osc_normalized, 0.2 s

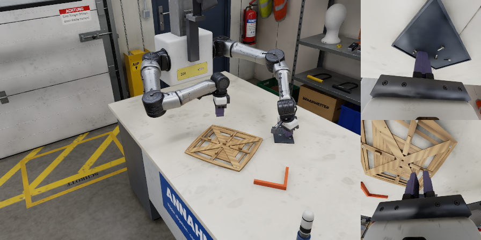R 459 -73 154, 0 0 -100, -89 45 0, 13. L 654 224 24, 2 27 -96, -100 8 1, 0. Base. Camera 1524 -852 896, -77 40 -51, 49 87 -6

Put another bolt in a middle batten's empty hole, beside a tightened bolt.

[0.000, 0.000, 0.000, 0.000, 0.000, 0.000, 0.72, -0.003, -0.055, 0.006, 0.000, 0.000, 0.000, 1.00, 0.000, 0.000, 0.000]
